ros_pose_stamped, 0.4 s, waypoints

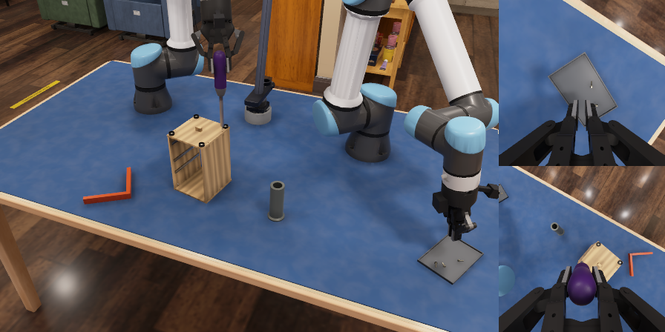R 416 50 394, 30 17 -94, 50 -87 0, 31. L 466 684 90, -5 18 -98, 88 48 5, 10. Camera 1363 506 845, -75 -30 -59, -37 93 0
right_pose: {position: {x: 0.4159, y: 0.0497, z: 0.3941}, orientation: {x: -0.951, y: -0.253, z: -0.169, w: 0.046}}
right_gripper: {position: 0.0311}
left_pose: {position: {x: 0.4659, y: 0.6843, z: 0.0900}, orientation: {x: -0.505, y: -0.858, z: -0.066, w: 0.067}}
left_gripper: {position: 0.0100}

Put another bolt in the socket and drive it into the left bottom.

right_pose: {position: {x: 0.4158, y: 0.0497, z: 0.3949}, orientation: {x: -0.952, y: -0.253, z: -0.169, w: 0.046}}
right_gripper: {position: 0.0216}
left_pose: {position: {x: 0.4726, y: 0.7240, z: 0.0497}, orientation: {x: -0.518, y: -0.845, z: -0.069, w: 0.109}}
